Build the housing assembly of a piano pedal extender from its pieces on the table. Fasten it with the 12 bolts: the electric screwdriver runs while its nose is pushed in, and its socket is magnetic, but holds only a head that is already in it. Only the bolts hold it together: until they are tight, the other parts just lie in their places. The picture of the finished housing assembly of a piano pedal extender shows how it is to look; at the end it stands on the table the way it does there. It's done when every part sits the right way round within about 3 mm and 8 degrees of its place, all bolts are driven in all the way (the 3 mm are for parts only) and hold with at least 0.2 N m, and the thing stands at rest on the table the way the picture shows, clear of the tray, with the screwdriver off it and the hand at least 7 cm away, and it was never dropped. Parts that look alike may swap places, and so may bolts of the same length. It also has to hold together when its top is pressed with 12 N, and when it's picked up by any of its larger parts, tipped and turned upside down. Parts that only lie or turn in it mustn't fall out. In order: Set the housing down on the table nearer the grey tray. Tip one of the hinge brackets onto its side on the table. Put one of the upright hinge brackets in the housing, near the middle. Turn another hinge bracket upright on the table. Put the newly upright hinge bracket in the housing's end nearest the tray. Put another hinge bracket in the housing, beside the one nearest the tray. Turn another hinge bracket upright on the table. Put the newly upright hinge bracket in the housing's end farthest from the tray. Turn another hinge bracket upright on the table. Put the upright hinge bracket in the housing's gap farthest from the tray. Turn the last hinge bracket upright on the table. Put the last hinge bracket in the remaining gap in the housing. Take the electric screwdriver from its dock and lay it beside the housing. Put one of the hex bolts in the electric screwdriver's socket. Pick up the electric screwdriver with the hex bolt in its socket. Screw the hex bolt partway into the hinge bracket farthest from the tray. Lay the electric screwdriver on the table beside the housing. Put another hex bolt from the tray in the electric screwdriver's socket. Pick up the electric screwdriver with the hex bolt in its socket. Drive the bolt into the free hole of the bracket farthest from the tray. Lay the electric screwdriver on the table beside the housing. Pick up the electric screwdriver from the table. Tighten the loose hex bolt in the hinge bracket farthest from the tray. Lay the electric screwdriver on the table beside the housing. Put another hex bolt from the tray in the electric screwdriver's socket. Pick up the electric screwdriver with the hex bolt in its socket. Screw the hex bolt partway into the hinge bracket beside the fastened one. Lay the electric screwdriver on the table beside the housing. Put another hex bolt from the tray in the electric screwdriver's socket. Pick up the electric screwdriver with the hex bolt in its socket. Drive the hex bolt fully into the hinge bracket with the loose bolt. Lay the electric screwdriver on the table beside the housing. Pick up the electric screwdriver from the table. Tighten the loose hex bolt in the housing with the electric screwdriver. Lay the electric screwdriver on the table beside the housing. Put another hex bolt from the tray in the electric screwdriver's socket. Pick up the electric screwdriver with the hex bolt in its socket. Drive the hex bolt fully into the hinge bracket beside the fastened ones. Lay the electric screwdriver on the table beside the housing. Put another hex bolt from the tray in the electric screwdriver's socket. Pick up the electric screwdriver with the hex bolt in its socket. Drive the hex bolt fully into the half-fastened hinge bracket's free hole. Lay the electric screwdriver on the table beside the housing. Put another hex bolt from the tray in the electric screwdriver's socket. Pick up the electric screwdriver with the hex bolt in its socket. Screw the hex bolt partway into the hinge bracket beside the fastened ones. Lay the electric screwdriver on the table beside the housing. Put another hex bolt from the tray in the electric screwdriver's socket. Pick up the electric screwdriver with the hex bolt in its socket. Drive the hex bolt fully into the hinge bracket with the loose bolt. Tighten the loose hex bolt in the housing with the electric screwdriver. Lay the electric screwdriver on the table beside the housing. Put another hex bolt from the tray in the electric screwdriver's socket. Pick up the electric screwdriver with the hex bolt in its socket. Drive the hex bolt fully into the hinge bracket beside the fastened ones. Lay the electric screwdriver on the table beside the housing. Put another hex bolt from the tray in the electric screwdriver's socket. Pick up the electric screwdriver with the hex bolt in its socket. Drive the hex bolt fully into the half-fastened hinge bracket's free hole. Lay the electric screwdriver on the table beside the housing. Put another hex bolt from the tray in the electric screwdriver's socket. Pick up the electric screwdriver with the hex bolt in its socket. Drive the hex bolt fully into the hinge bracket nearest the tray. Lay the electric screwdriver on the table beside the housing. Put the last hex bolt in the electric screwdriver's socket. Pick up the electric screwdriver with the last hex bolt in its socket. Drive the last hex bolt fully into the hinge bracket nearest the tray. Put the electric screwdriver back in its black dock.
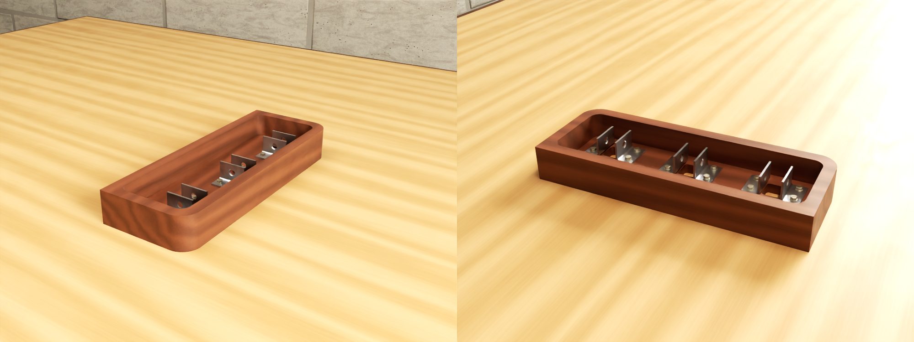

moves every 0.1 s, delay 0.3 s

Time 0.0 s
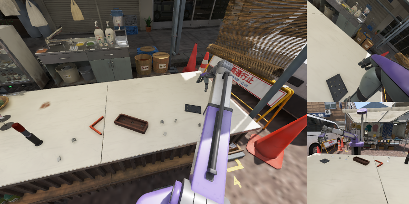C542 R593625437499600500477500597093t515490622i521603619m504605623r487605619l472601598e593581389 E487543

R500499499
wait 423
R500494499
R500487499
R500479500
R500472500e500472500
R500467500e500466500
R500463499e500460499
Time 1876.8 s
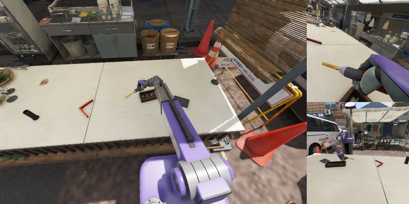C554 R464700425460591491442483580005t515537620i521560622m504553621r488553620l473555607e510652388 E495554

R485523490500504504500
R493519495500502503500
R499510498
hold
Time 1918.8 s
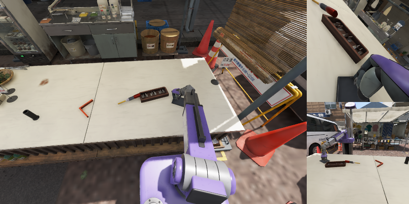C554 R546719419499600499443500582000t521544581i518550619m507536586r491532578l481532571e561661375 E495554

R505500498
R505500498
R505500498
R505500498
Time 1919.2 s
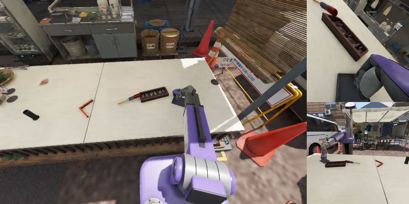C554 R548720419499600500443500582000t521544581i518550619m507536586r491532578l481532571e562661375 E495554

R505499499
R504499499
R504499499
R505499499
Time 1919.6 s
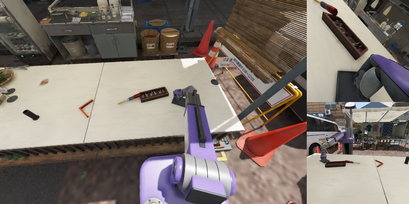C554 R550720419499600500443500582000t521544581i518550619m507536586r491532578l481532571e564662374 E495554

R508494501
R510488503
R513485504
R516486504
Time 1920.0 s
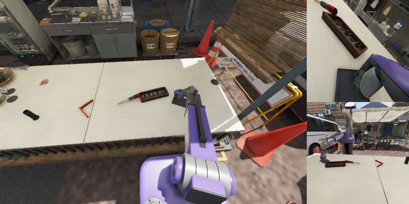C554 R551720418499600500443500582000t521544581i518550619m507536586r491532578l481532571e565662374 E495554

R517487505
R516488504
R511491503
hold
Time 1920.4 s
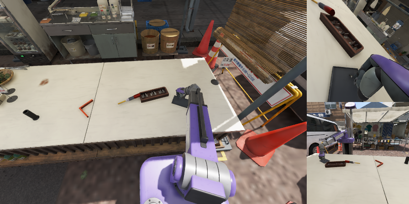C554 R556716420499600500443500582000t521544581i518550619m507536586r491532578l481532571e569658376 E495554

hold
R500499499
hold
hold
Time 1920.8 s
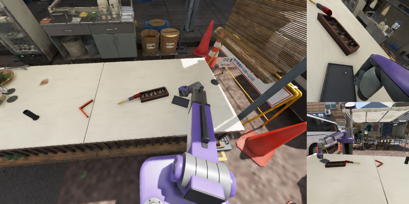C554 R560712421499600500443500582000t521544581i518550619m507536586r491532578l481532571e573655377 E495554

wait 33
Rt500501501i500503501
Rt499499512i498516503
Rt496481534i497535503
Rt494459539i498543500l501500500
Rt495448528i500538496
Rt497460511
Rl501500500
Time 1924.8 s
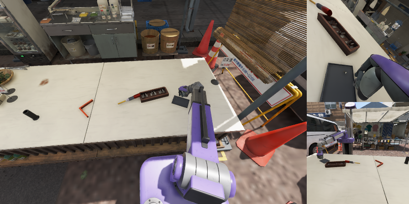C554 R560712421499600500443500582000t520543594i516565623m507536587r491532578l481532571e573655377 E495554

hold
hold
Ri500501500
R500500499500501500500t500501500i500499500
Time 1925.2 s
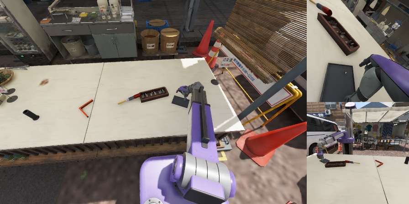C554 R560712421499600500443500582062t515492622i516602619m507536587r491532578l481532571e573655377 E495554

R497504498500504500500t500505500i499496501
R493509497500508500500t500508500i499493502
R490514497501512500500t500510500i499491503
R490516497501514500500t500510499i500490502
R491516497500511500500t500510494i500489495
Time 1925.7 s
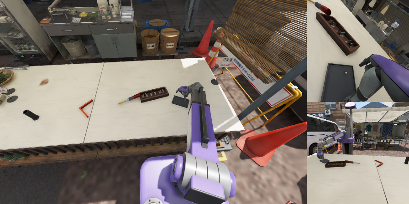C554 R560713421499600499446500584061t515493622i515601619m507536587r491532578l481532571e572656377 E495554

R494514498500507499500t500511488i500489489
R497510498500504499500t500510486i501490484
Rt501510489i502490488
Rt501509493i502490493
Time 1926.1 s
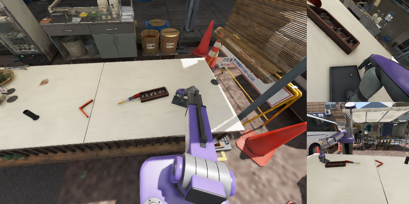C554 R556719420499600500459500591041t515506619i515588620m507536587r491532578l481532571e566660373 E495554

Rt501510496i501489498
R500499500t501510497i501490499
Rt501511498i501490499
Rt501510499i502490499
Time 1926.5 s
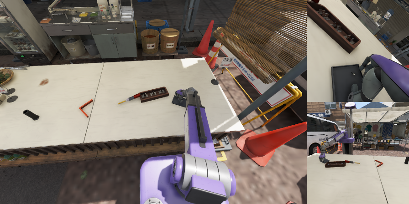C554 R556722420499600500462500592022t516519606i517575605m507536587r491532578l481532571e564663372 E495554

Rt501508500i501495500
Rt500506500i500496499
Rt500498500i500498499
Rt500501497i501491495m500499497r500499497l501500498
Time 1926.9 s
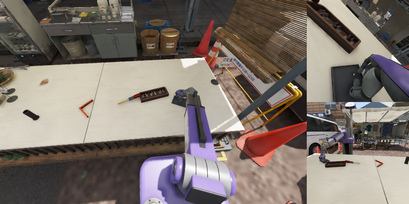C554 R556722420500600500462500592004t517531604i519562604m507536587r491532578l481532571e564663372 E495554

Rt501508494i503486492m500498496r500499496l502499496
Rt501513493i503486491m500498496r500499496
Rt500500503i499506504m500501502r500500502l500501502
Rt499497503r500500502l500501502
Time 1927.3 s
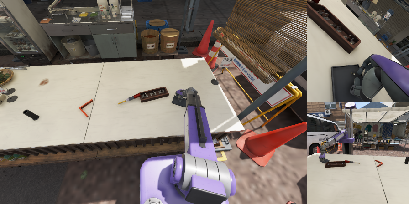C554 R556722420500600500462500592000t518533603i519556602m507536586r491531577l482532570e564663372 E495554

hold
Rt500498502r500500501l500500502
Rt500499501
hold
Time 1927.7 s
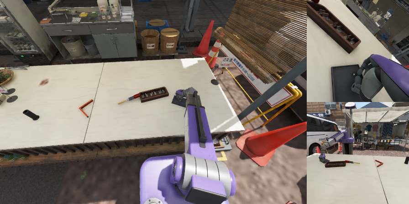C554 R556722420500600500462500592000t518537603i519558603m507536586r491531578l482532569e564663372 E495554

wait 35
R500499499
R497500499
R492501499
R489502499500499501500
R489502499
R492503499
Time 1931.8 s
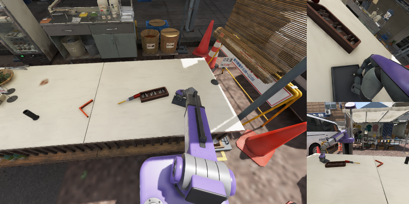C554 R555722420500600500462500592000t518536604i519559604m507537587r491531579l482532571e564663372 E495554

R496505499
R499506499
R501506499
hold
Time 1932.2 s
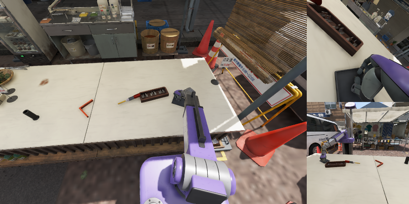C554 R551723419499600500461500592000t518536604i519559604m507537587r491531579l482532571e561664372 E495554

hold
hold
R500501500
Ri499501501
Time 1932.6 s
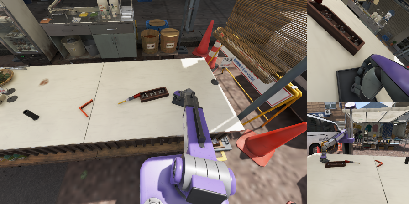C554 R551725420499600500461500592000t517536604i519559603m507537587r491531579l482532571e561665372 E495554

hold
Ri499502501
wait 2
Ri499503502
Rt500500501
hold
Rt500501501i499501502
Rt500502499i500499500r500500499l501501500
Rt501504498i501496498m500499498r500499497l501500498
Rt501506497i501495497m500498496r500499496l502499496
Ri501495498m500498496r500499496l502499496
Rt500505498i500496498m500498496r500499496l502499496
Rt500503499i500498499m500498496r500499496l502499496
Rt500502500i500498500m500498496r500499496l501499496
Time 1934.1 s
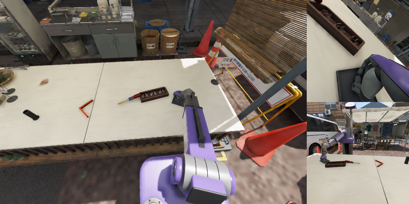C554 R551725420499600500461500592000t518540602i520556602m507536585r492531577l482532569e561666372 E495554

Rt500502499i500498499m500499496r500499496l501500497
R500500499t501504499i501496499m500499496r500499496l500500497
Ri501496498m500499496r500499496
Rt501505498i501496498m500499496r500499496l500500498
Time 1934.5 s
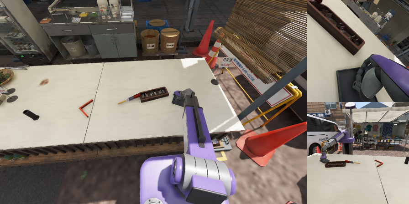C554 R551725420499600500461500592000t518542602i520554602m507533580r492529573l484530563e561666372 E495554

Rm500499496r500499496l500500498
Rr500500496
Rm500500497l500501498
Rr500500497
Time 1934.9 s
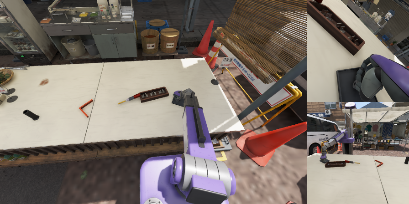C554 R551725420499600500461500592000t518543602i520554602m507532575r492528569l483530560e561666372 E495554

Rm500501498r500500497
R500499500t500504498m500501498r500501498
R500496500t500503498i500497498r500501498
R502492500t500503499
R505489499t500502499i500498499m500500501l501500501
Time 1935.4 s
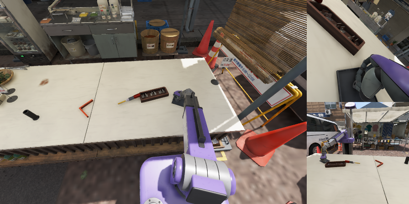C554 R551725420499600500461500592000t518543603i520554602m507532571r492528565l483531557e561666372 E495554

R508489499
R509490500m500500502r499501500l501500502
R508492501m500500502l501500503
Rm500500502r499501500
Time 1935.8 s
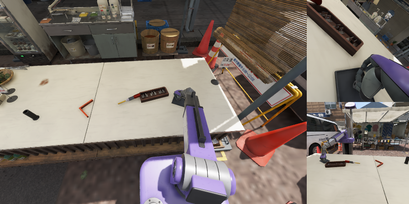C554 R552722419499600500461500592000t518543603i520554602m507533570r492529564l483531557e562664372 E495554

Rm500500502
R501500499r499500500
Rm500501502l501500502
hold
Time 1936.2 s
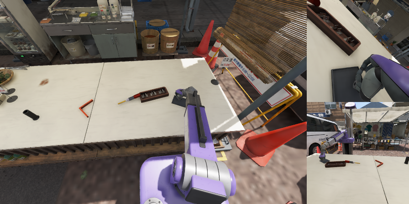C554 R554720420499600500461500592000t518543603i520554602m507532573r492530566l483531558e564661372 E495554

Rr500500499
Rr500500499
hold
R499498500
R494491499r500500499l500500502
R486483498
R472478497501501500500
R458478496l501500501
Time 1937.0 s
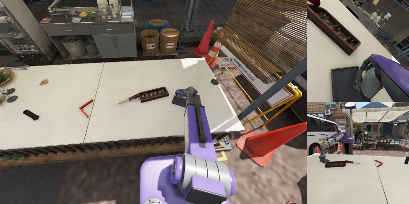C554 R554720420499600500461500592000t518543603i520554602m507533574r492529567l483531559e564661372 E495554

R447481494501501500500
R443485492501501500500
R442489491501502500500
R442492491501502500500
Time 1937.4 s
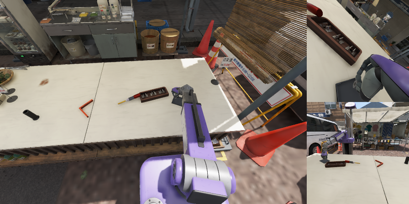C554 R543712419499600500462499592000t518543603i520554602m507533574r492529567l483531560e556656371 E495554

R443494491501501500500
R443495492502501500500
R443496492502501500500
R443498492502502500500
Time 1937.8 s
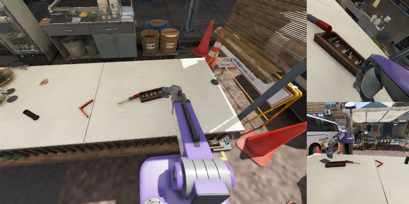C554 R521709416500600501464499593000t518543603i520554602m507533574r492529567l483531560e537652366 E495554

R444499492501502500500
R443498492501502500500
R444497492502502500500
R443497492502502500500
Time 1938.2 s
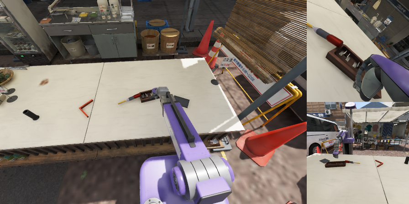C554 R499708413501600503466497594000t518543603i520554602m507533574r492529567l483531560e519651363 E495554

R442499491502502500500
R442502491
R442504490501501500500
R442505490501502500500
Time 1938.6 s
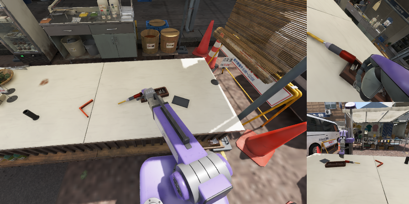C554 R477707410502600505469496595000t518543603i520554602m507533574r492529567l483531560e500651360 E495554

R443505491502502500500
R443505493
R444507495501501500500
R445510495501502500500
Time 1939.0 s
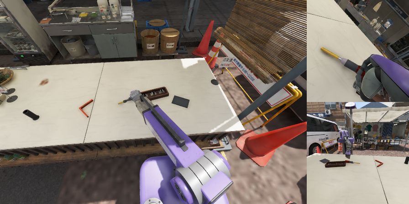C554 R455709407504600506471495596000t518543603i520554602m507533574r492529567l483531560e480653357 E495554

R445513495
R448515495501501500500
R453516495
R460518494501501500500
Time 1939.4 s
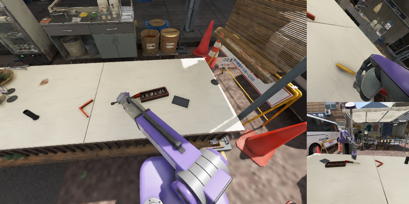C554 R434713405505600508474493596000t518543603i520553602m507533574r492529567l483531560e460656356 E495554

R472519495
R483520497
R493514499
hold
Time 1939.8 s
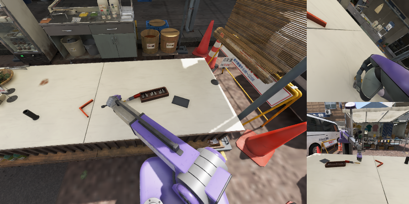C554 R416719403506599509475493596000t518543603i520553602m507533574r492529567l483531560e443662356 E495554

hold
hold
hold
hold
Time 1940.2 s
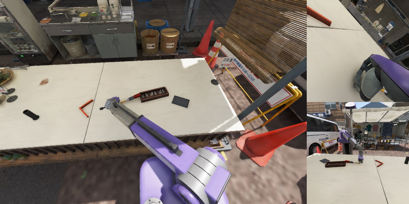C554 R413724402505599509475492597000t518543603i520553602m507533574r492529567l483531560e438668355 E495554

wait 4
R502497499
R504491500
R507486501
R513485503
R519489504
R523493504
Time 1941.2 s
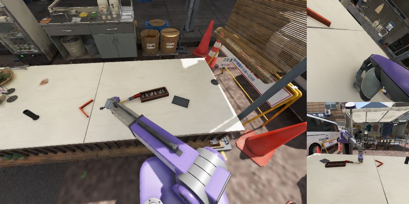C554 R414722402505599509475492596000t518543603i520553602m507533574r492529567l483531560e439667355 E495554

R522496504
R514498502
R507499501
hold
